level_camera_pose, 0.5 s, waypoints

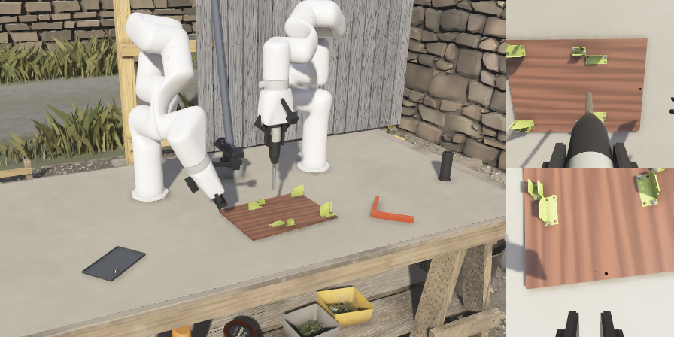R -96 668 1476, 36 87 35, 39 20 -90, 16. L 69 493 1539, 0 100 0, -87 0 -49, 34. Camera 765, 0 36 93, 100 -1 0
R476667619536587535539520410016 L517623635500600500413500451034

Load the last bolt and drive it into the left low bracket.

R451667607529595511483516403016 L513621627500600500409500458020
